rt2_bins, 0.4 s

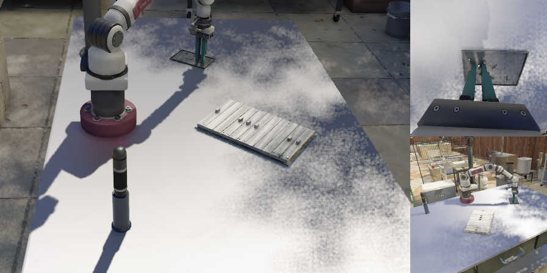R 330 416 15, 0 0 -100, -80 60 0, 11. Camera 69 -1439 925, 13 82 -56, 99 -12 7

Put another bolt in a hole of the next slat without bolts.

0 128 128 127 128 128 128 255
